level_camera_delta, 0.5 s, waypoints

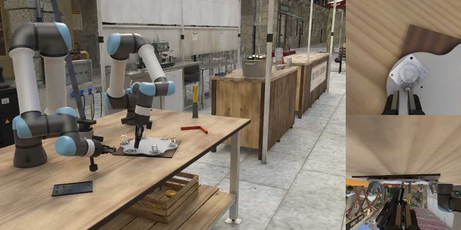R -284 498 1480, 47 33 82, -87 2 50, 3. L -184 513 1627, -22 98 -2, -11 0 99, 11. Camera 576, 0 23 97, 100 2 0

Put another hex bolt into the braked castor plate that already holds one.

R501500507505501500497 L457443435500456499500
